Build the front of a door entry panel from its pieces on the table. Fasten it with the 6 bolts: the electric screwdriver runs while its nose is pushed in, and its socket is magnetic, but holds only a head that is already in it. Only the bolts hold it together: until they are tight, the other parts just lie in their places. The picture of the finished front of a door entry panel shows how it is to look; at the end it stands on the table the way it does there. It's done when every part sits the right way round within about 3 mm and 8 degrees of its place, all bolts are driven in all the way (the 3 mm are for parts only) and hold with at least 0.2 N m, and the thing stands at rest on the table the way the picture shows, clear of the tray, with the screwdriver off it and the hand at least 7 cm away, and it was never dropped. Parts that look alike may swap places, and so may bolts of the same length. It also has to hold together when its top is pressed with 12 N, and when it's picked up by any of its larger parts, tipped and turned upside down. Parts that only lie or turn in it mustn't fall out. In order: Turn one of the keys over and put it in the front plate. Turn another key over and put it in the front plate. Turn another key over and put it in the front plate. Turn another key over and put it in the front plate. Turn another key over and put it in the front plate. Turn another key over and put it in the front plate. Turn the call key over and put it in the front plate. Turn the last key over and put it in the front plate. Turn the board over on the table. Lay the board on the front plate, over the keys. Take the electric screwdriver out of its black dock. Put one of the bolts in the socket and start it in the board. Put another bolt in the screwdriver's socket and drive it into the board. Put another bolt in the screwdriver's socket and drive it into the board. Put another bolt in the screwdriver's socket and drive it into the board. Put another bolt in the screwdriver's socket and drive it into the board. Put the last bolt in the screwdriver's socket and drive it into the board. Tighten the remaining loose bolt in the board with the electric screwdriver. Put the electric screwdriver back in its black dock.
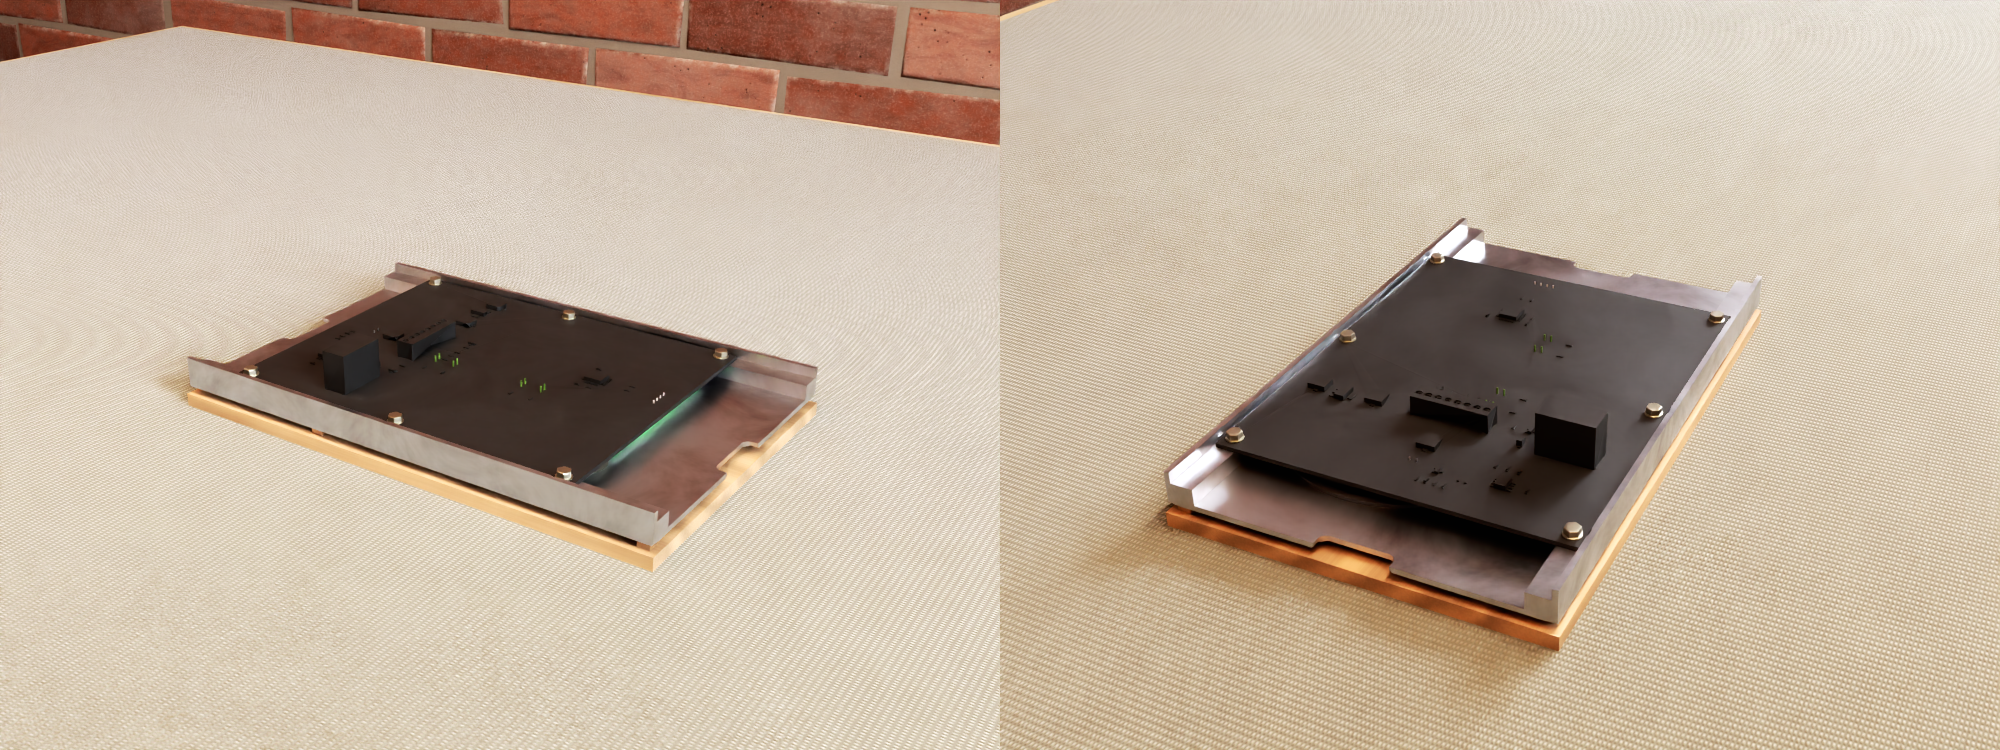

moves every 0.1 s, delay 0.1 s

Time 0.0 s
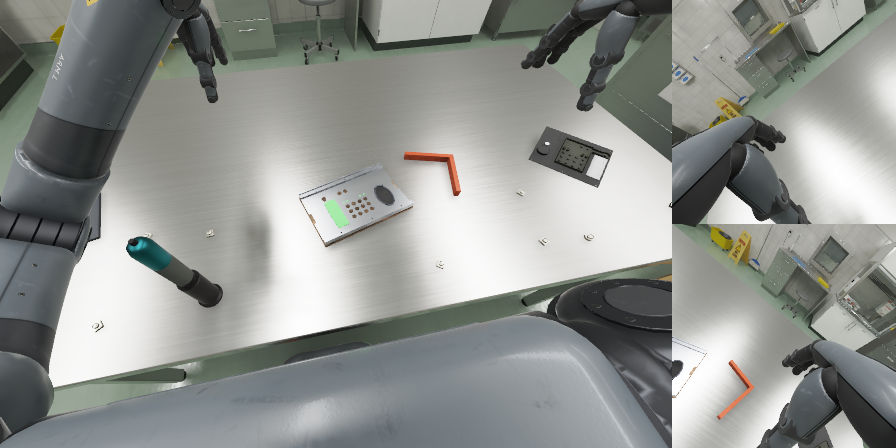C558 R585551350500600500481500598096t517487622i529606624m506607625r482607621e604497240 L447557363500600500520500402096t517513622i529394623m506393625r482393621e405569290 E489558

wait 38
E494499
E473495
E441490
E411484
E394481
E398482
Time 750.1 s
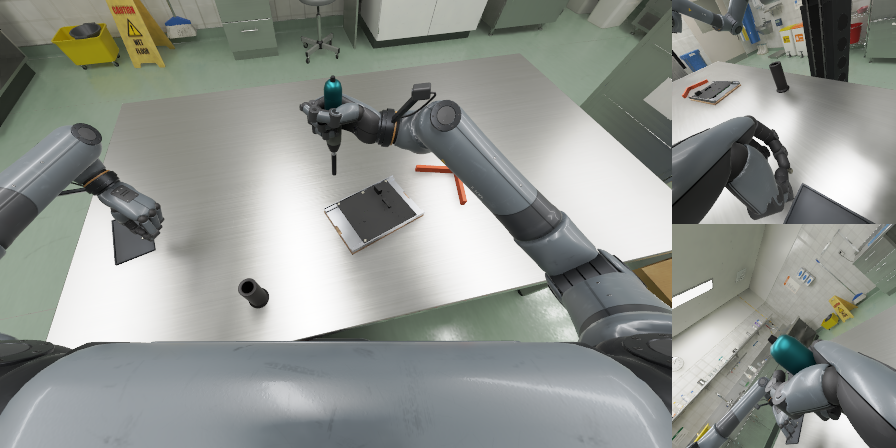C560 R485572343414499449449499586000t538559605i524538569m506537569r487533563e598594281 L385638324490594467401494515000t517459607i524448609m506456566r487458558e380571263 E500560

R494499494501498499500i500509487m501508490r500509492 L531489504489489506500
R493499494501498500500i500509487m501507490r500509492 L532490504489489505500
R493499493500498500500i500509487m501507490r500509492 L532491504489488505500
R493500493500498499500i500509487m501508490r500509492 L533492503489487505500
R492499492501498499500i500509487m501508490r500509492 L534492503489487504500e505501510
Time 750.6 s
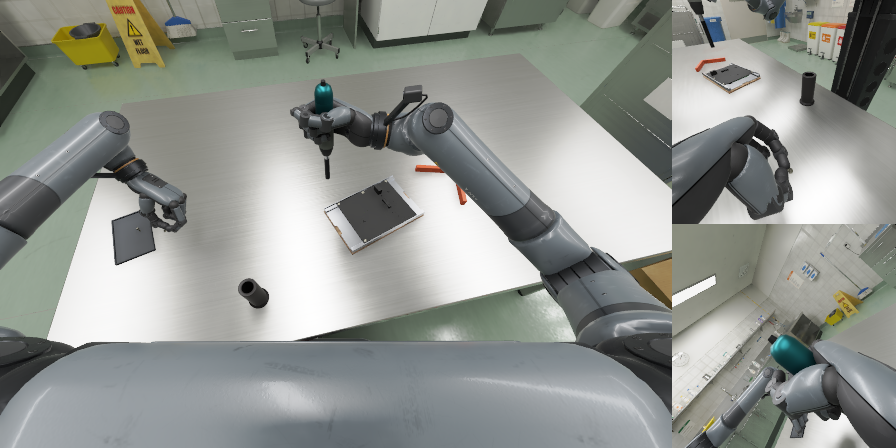C560 R482572339416499446446499584000t538559605i524538569m506537569r487533563e596594282 L403633325489583446401484495000t517459607i524448609m506456566r487458558e382572267 E500560

R491499492501498500500i500509487m501507490r500509493 L534492504488487503500
R491499493500498500500i500509487m501507490r500509493 L534493505488487502500
R491500493500497499500i500509487m501507490r500509492 L532494504489488502500
R492499493i500509487m501507490r500509492 L531494505489488501500
R493499493501498499500i500509487m501507490r500509492 L531495504489488500500
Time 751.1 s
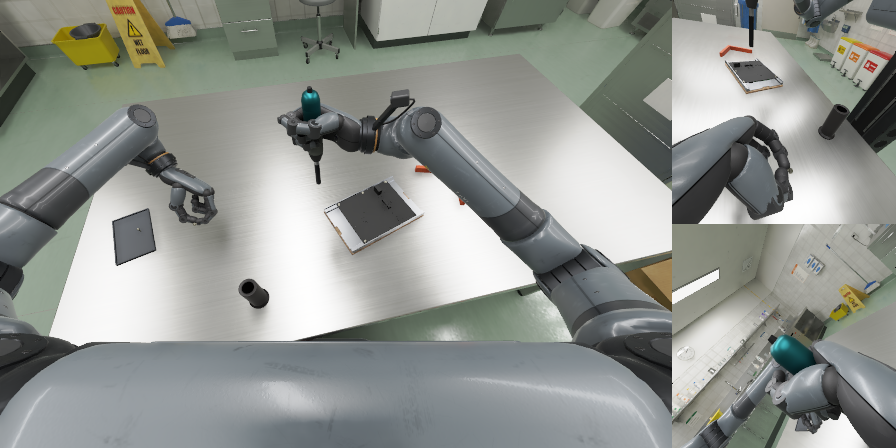C560 R477573335418499442442499582000t538559605i524538569m506537569r487533563e594595283 L421629327501569427406477477000t517459607i524448609m506456566r487458558e385575273 E500560

R494499493i500509487m501507490r500509492 L531496504489488500500
R494499494500498500500i500509487m501507490r500509492 L529496504489488500500
R494499494500498500500i500509487m501507490r500509492 L528496504489489499500
R494498495i500509487m501507490r500509492 L527496504489489499500
R494498495501499499500i500509487m501507490r500509492 L527496504489489498500
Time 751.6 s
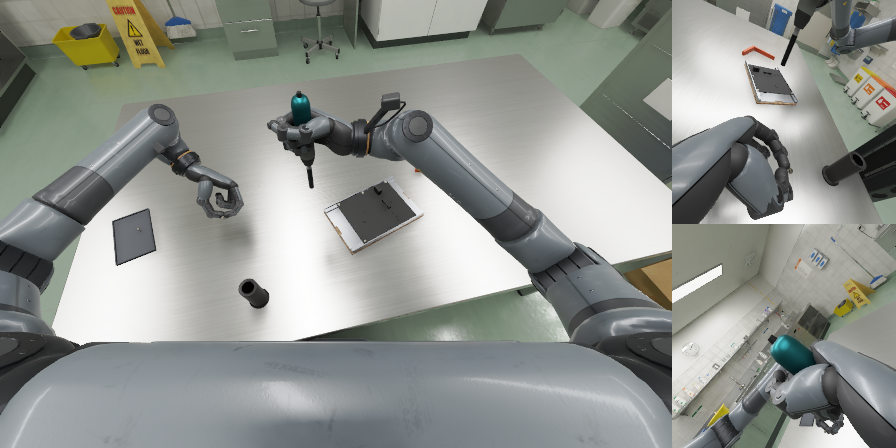C560 R473573332420499440440499580000t538559605i524538569m506537569r487533563e593595284 L439626329520550416412470462000t517459607i524448609m506456566r487458558e390579276 E500560

R494499495501498499500i500509487m501507490r500509492 L526497503489490498500t501498500
R495500494i500509487m501507490r500509492 L525498503490490498500
R495500495500499500500i500509487m501507490r500509492 L524498503490490498500e504505503
R496500496500499500500i500509487m501507490r500509492 L523498503489491497500
R496499496i500509487m501507490r500509492 L523497503489491497500
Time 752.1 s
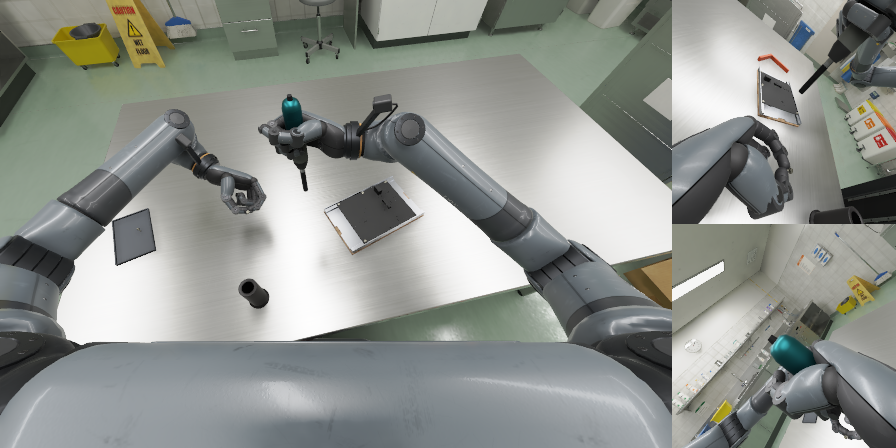C560 R471572330422499438438499578000t538559605i524538569m506537569r487533563e592595285 L451624331535533412418466455000t517459607i524448609m506456566r487458558e393583279 E500560

R496499496501498499500i500509487m501507490r500509492 L522498503489491497500
R496499496i500509487m501507490r500509492 L522499503489492496500
R496499496i500509487m501508490r500509492 L521499503489492496500
R497499497500499500500i500509487m501508490r500509492 L520499503488492497500
R497499497i500509487m501507490r500509492 L519499502488492496500
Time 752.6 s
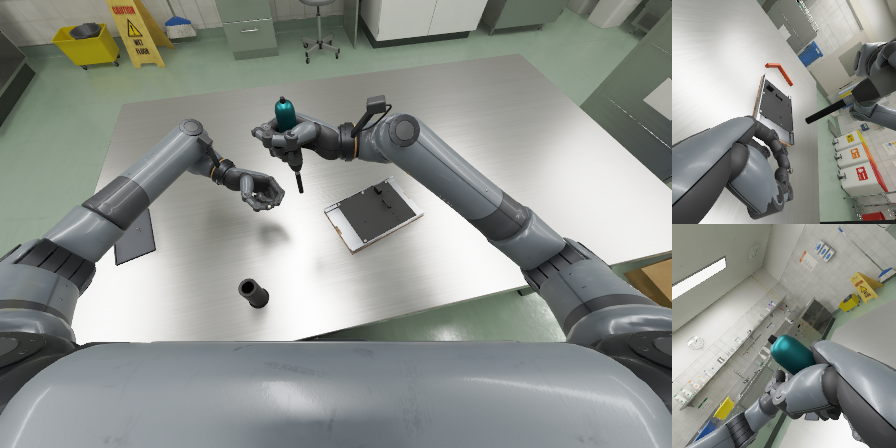C560 R469572328423499436436499577000t538559605i524538569m506537569r487533563e590595286 L464622333550511414423460450000t517459607i524448609m506456566r487458558e397587279 E500560

R497499497501499500500i500509487m501507490r500509492 L518499501489492496500
R497499497501499499500i500509487m501507490r500509492 L516499501489493496500
R498499497500499499500i500509487m501507490r500509492 L516499501488493496500
R498500497500499499500i500509487m501507490r500509492 L515499501489494496500
R498500497501499500500i500509487m501507490r500509492 L512499501491495496500
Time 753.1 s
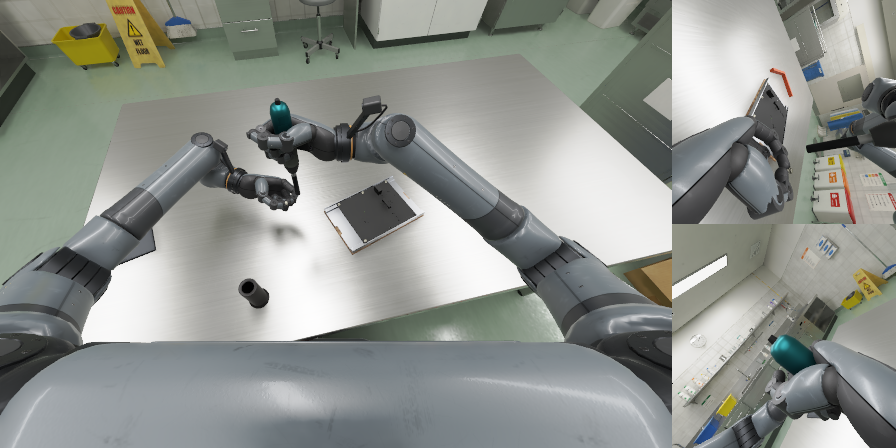C560 R467572326425499434434500575000t538559605i524538569m506537569r487533563e590596286 L473621334560489421426455450000t517459607i524448609m506456566r487458558e400592278 E500560

R497499498501499500500i500509487m501507490r500509492 L509499501492496497500e501503499
R497499499i500509487m501507490r500509492 L507498500493496498500
R498499499500498499500i500509487m501507490r500509492 L505497501495497498500
R499499498i500509487m501507490r500509492 L504497500497499499500
R499499499501499500500i500509487m501507490r500509492 L504497500498499500500
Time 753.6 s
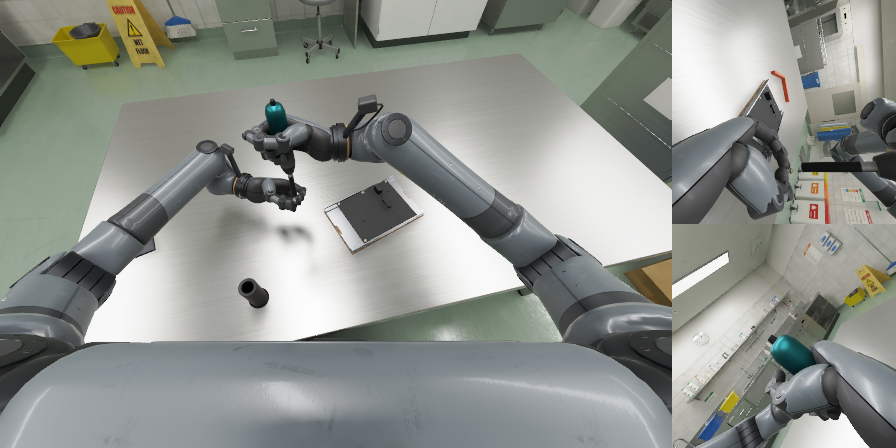C560 R466572325426499432432500574000t538559605i524538569m506537569r487533563e588596287 L477619335564477426427453451000t517459607i524448609m506456566r487458558e400593277 E500560

Ri500509487m501507490r500509492
Ri500509487m501507490r500509491
Ri500509487m501507490r500509491
Ri500509487m501508490r500509492
Ri500509487m501508490r500509492
Ri500509487m501508490r500509492
Ri500509487m501507490r500509492
Ri500509487m501507490r500509492
Ri500509487m501508490r500509492
Ri500509487m501508490r500509492
Ri500509487m501508490r500509492
Ri500509487m501507490r500509492
Ri500509487m501507490r500509492
Ri500509487m501508490r500509492
Ri500509487m501508490r500509492 L499499500499501500500
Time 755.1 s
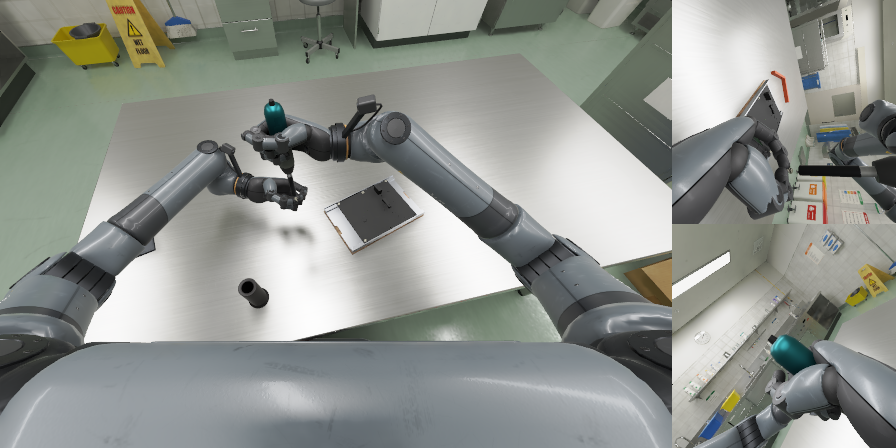C560 R466572325427499432432499573000t538559605i524538569m506537569r487533563e588596287 L478619335564477427427452451000t517459607i524448609m506456566r487458558e400593277 E500560

Ri500509487m501508490r500509492 L498496502497502501500
Ri500509487m501507490r500509492 L498494502495503502500
Ri500509487m501507490r500509492 L499494501
Ri500509487m501508490r500509492 L500496500
Ri500509487m501508490r500509492 L500496500
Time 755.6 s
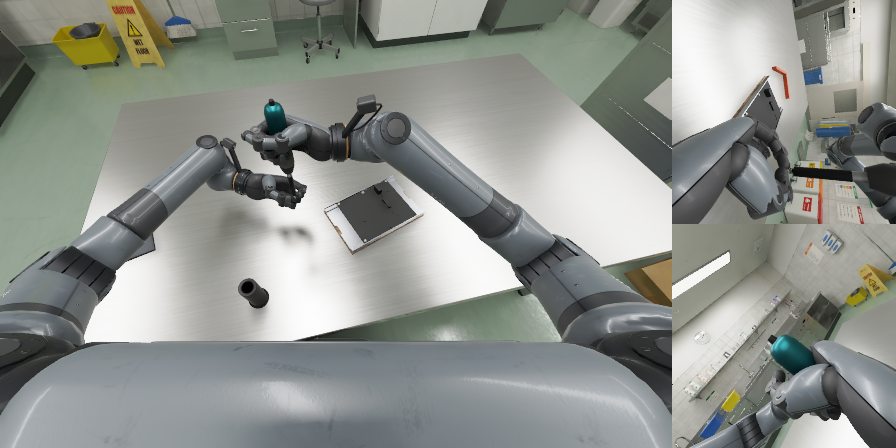C560 R466572325427499432432499573000t538559605i524538569m506537569r487533563e588596287 L477616335562474426426449456000t517459607i524448609m506456566r487458558e400591278 E500560

Ri500509487m501507490r500509492
R500500499i500509487m501507490r500509492
Ri500509487m501508490r500509492 L501499499
Ri500509487m501508490r500509492
Ri500509487m501507490r500509492
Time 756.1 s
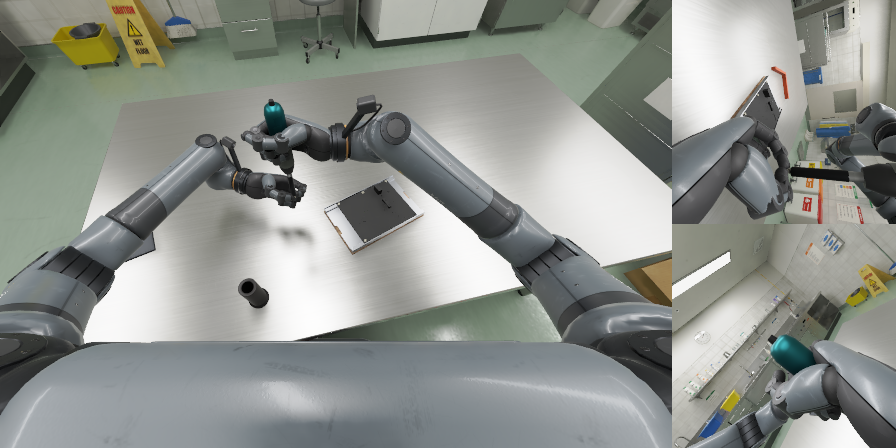C560 R466572325427499432432499573000t538559605i524538569m506537569r487533563e588596287 L477616335562474426426449456000t517459607i524448609m506456566r487458558e400591278 E500560

Ri500509487m501507490r500509492
Ri500509487m501507490r500509492
Ri500509488m501508490r500509492
Ri500509488m501508490r500509492 L501499499
Ri500509487m501507490r500509492 L501498499501500501500
Ri500509487m501507490r500509492 L500498499503498503500t501499500
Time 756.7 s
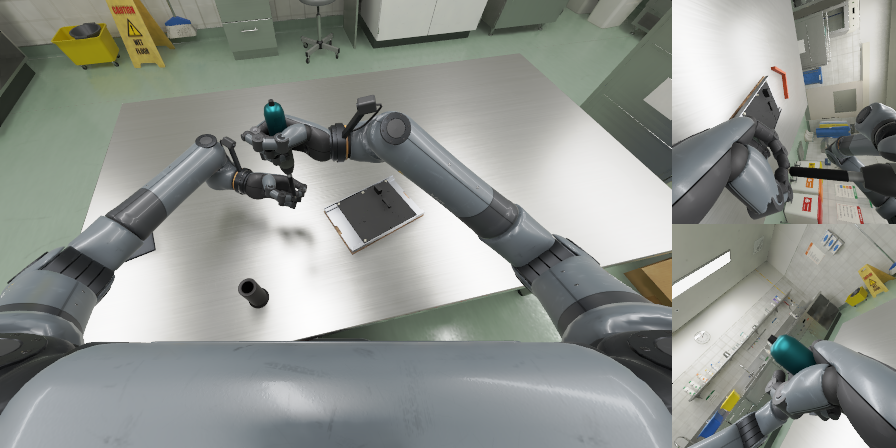C560 R466572325427499432432499573000t538559605i524538569m506537569r487533563e588596287 L477616335563475426427449455000t517459607i524448609m506456566r487458558e400591278 E500560

Ri500509487m501507490r500509492 L500498499505496505500
Ri500509487m501508490r500509492 L499498499506495506500
Ri500509487m501508490r500509492 L499498500507495506500
Ri500509487m501507490r500509492 L499499500505496505500
Ri500509487m501507490r500509492 L500499500
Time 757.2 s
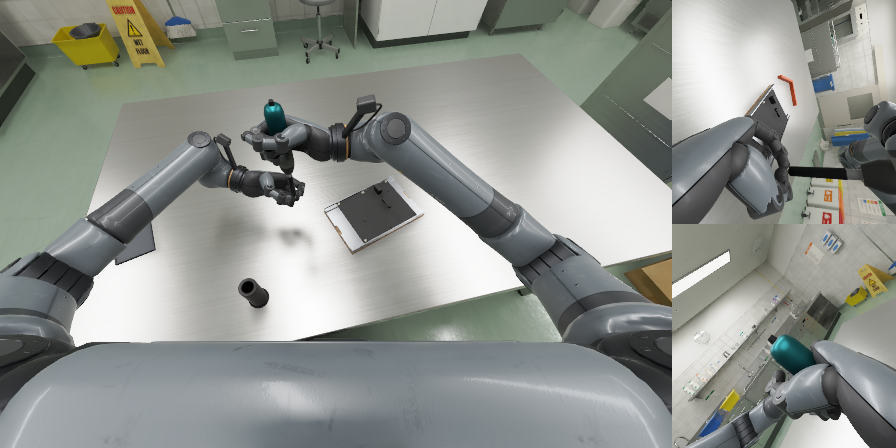C560 R466572325427499432432499573000t538559605i524538569m506537569r487533563e588596288 L477616335570489430436446445000t517459607i524448609m506456566r487458558e394588274 E500560

Ri500509487m501507490r500509492
Ri500509487m501508490r500509492 L500499500501500500500
Ri500509487m501508490r500509492
Ri500509487m501507490r500509492 L500499499
Ri500509487m501507490r500509492
Ri500509487m501507490r500509492 L500500499498500498500
